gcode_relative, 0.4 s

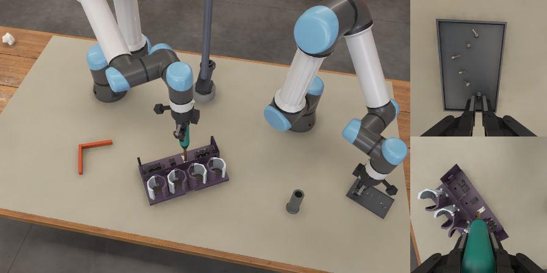R 379 3 975, -1 0 -100, -100 8 1, 36. L 378 651 789, -3 -6 -100, 90 -43 0, 10. Camera 1122 218 2011, -58 -11 -81, -19 98 0

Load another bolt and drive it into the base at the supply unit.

T1 G91 G1 X1.4 Y-2.0 Z-0.3 A0.0 B0.0 C0.0 S26.3
T2 G91 G1 X-0.4 Y-0.1 Z0.4
